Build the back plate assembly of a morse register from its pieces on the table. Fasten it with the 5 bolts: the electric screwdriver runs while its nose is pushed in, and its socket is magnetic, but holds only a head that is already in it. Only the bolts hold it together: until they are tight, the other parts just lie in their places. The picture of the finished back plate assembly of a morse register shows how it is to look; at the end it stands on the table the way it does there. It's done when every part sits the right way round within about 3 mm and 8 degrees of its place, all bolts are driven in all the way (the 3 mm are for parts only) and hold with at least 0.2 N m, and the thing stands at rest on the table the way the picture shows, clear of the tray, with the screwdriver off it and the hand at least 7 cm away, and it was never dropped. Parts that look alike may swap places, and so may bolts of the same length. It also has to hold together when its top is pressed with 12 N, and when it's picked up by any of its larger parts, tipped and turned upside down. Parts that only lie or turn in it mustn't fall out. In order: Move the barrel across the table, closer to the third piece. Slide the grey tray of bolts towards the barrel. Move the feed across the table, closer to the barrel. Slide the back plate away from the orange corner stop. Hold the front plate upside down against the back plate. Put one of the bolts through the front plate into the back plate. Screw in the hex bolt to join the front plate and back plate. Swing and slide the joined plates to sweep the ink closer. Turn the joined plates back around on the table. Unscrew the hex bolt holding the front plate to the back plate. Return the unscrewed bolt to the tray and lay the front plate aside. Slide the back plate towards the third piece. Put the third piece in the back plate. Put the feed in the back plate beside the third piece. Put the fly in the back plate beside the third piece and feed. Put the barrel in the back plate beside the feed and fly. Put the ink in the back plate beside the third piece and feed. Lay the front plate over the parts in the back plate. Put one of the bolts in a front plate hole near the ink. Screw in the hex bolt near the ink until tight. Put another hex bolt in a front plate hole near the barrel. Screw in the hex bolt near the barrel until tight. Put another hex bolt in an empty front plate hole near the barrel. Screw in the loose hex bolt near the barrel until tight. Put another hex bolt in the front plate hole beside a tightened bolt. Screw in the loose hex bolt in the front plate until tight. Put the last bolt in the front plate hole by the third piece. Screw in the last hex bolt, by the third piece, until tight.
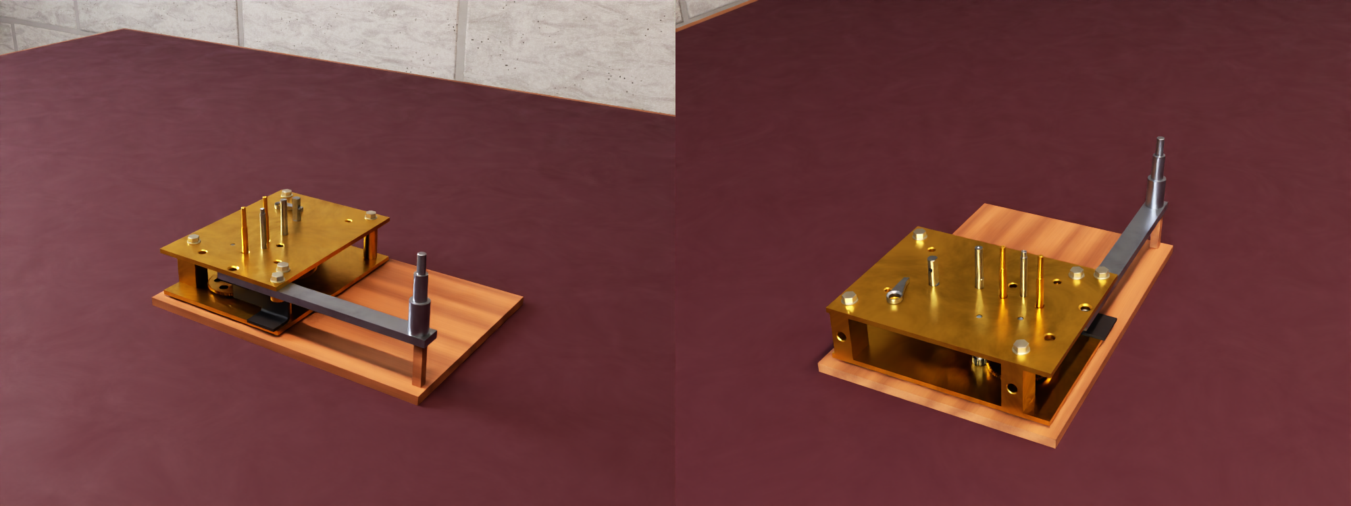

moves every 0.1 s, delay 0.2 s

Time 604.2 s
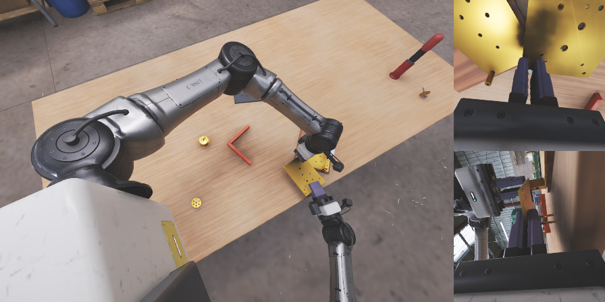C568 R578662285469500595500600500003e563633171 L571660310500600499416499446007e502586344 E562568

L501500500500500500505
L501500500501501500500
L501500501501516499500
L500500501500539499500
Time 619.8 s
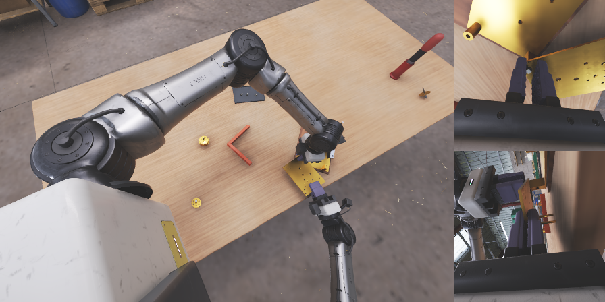C568 R578663285469500595500600500003e563632171 L571661310500600500506500400012e506577342 E562568

L500500501500464500500
L500500500500450500500e499500501
L500500500500447500500
L500500500500446500500
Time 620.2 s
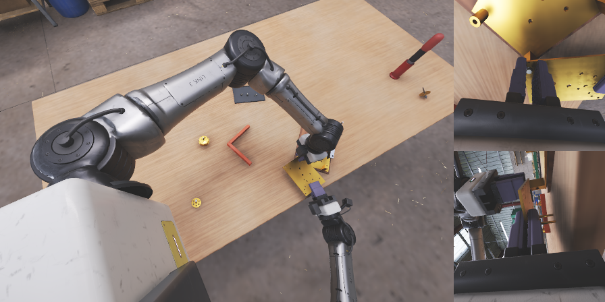C568 R578662285469500595500600500003e563632171 L571661311500600500539500408012e505578343 E562568

L500500500500445500500e499501500
L500500500500446500500
L500500500500446500500
L500501500500446500500e499502500
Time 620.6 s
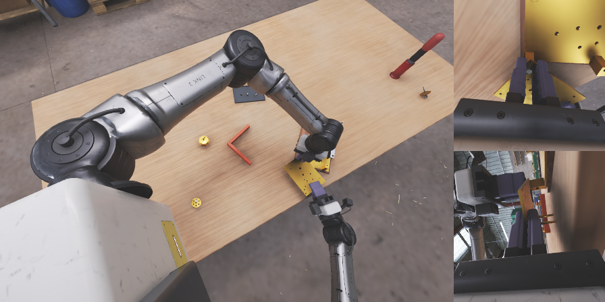C568 R578662285469500595500600500003e563632171 L570661310500600500593500464012e505579343 E562568

L500500499500446500500
L501499500500445500500
L500500501500445500500e499502500
L500500501500446500500
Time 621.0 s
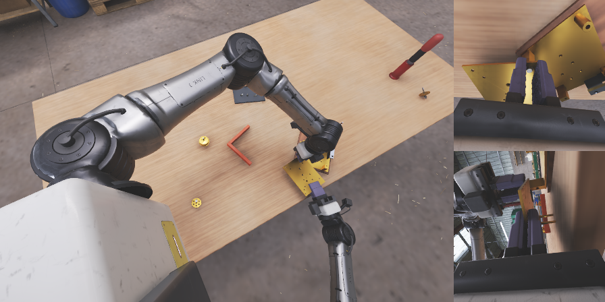C568 R578663285469500595500600500003e563633171 L570661310500600500591500542012e505580343 E562568

L500500500500446500500
L500500500500446500500e500502501
L500500500500446500500
L500499500500445500500
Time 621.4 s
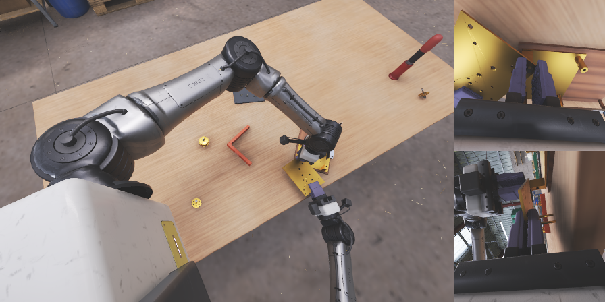C568 R578664285469500595500600500003e563633171 L571662309500600500532500595012e504582343 E562568

L500499500500445500500e499502500
L500500501500446500500
L500500501500446500500
L499501500500446500500e498503500
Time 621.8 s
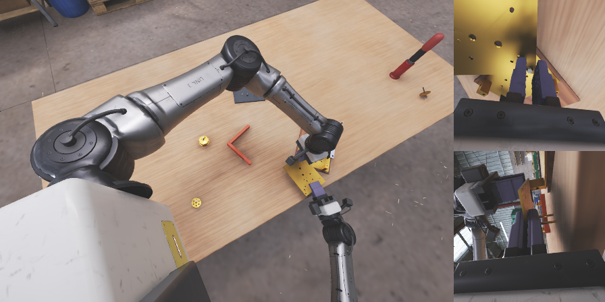C568 R578663285469500595500600500003e563632171 L571661309500600501454499589012e504582343 E562568

L500500500500446500500
L501500500499445500500
L500500500499445500500e498504501
L500500501500446500500
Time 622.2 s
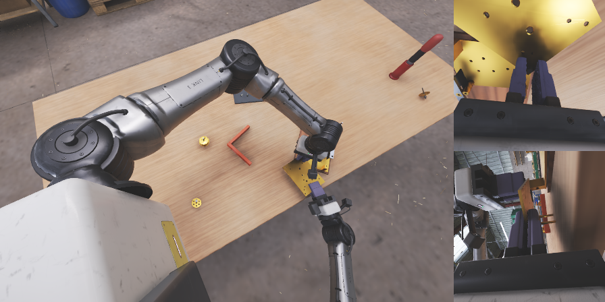C568 R578663285469500595500600500003e563633171 L572661310499600500404499528012e503584343 E562568

L501499501501446500497
L500500500500460500497
L500500500500481500505e500499501
hold
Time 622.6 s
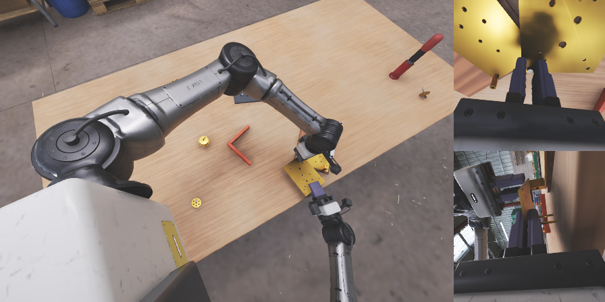C568 R578663285469500595500600500003e563633171 L572661310500600500412499452012e502586343 E562568

L500500500500500500505
L500500500500500500505
L501500500500500500500
L501500500500516500500
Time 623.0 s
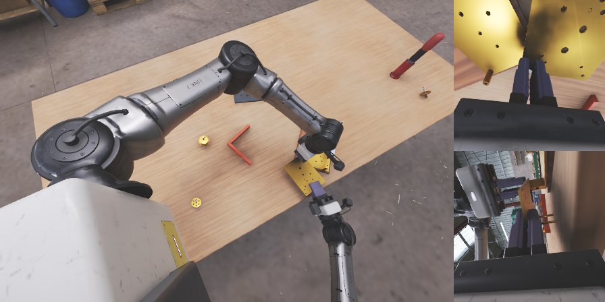C568 R578662285469500595500600500003e563632171 L571661310500600499417499445006e502585344 E562568

L500500500500539499500
L500499500500554499500e501494500
L500499500500558500500
L501499500500559500500
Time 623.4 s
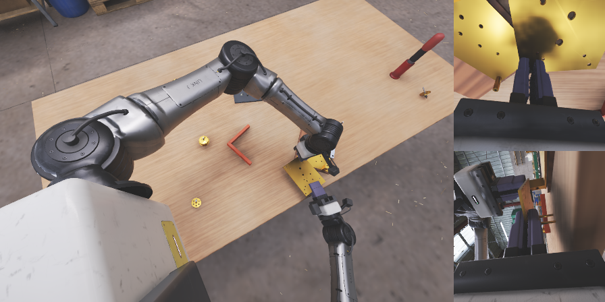C568 R578662285469500595500600500003e563632171 L571661310500600500402500479006e502585344 E562568

L501500500500559500500e503495500
L500500501500559500500
L500500501500559500500
L500500500500559500500e502495499
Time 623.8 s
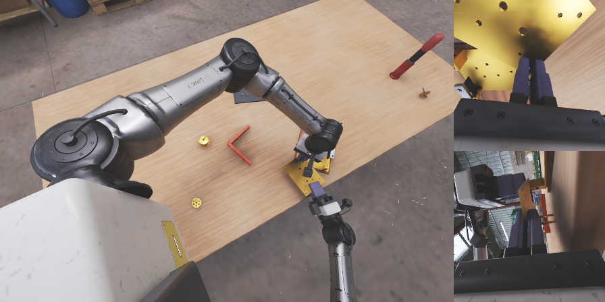C568 R578662285469500595500600500003e563632171 L571661310499600500421500561006e503583343 E562568

L500500500501559500500
L500500500501559500500
L500500500500559500500e502496499
L500500500500559500500
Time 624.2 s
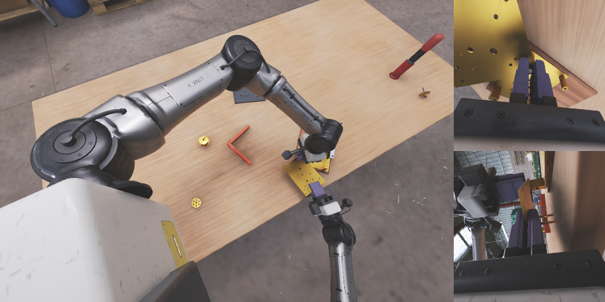C568 R578663285469500595500600500003e563632171 L571661309500600501496499600006e504582343 E562568

L500500500500559500500
L500500500500559500500e502496500
L500500500500559500500
L500500500500559500500
